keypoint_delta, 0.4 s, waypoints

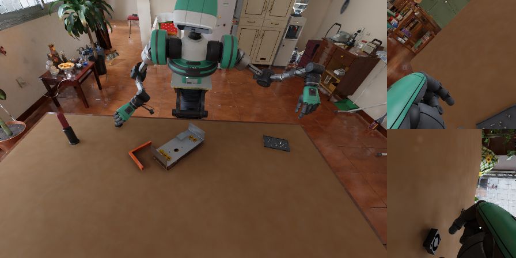R -404 717 817, -70 69 18, -24 0 -97, 24, tips 15 19 124, 15 74 126, 6 43 74, -10 40 66, -21 39 59. L 576 513 718, 0 100 0, 16 0 99, 23, tips 15 -20 125, 15 -73 125, 7 -44 75, -9 -40 66, -21 -39 60. Base. Camera 1515, 5 68 74, 100 -7 0

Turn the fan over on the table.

R498524501497498494499498503t501500500i500500500m500500500r500500500l500500499 L500500500500500495501500504t500500500m500500500r500500500l500500500 B500500500
